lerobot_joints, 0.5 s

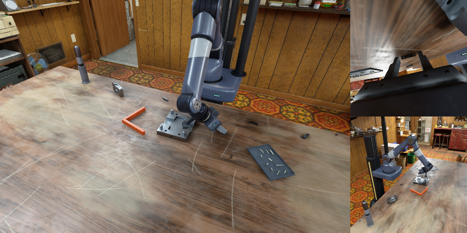R joints -7 57 81 33 77 30, 429 164 776, -53 47 -71, -66 -75 0, 50. Torso joints 430. Base. Camera 1108 249 1318, -74 -32 -60, -41 91 2
{"j1.pos": -7.0, "j2.pos": 57.3, "j3.pos": 81.5, "j4.pos": 32.8, "j5.pos": 76.8, "j6.pos": 30.2, "grip.pos": 46, "t1.pos": 430.0, "forward.pos": 0.0, "left.pos": 0.0, "turn_left.pos": 0.0}

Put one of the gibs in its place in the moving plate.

{"j1.pos": -9.5, "j2.pos": 52.1, "j3.pos": 86.0, "j4.pos": 29.2, "j5.pos": 69.0, "j6.pos": 33.7, "grip.pos": 46, "t1.pos": 430.0, "forward.pos": 0.0, "left.pos": 0.0, "turn_left.pos": 0.0}
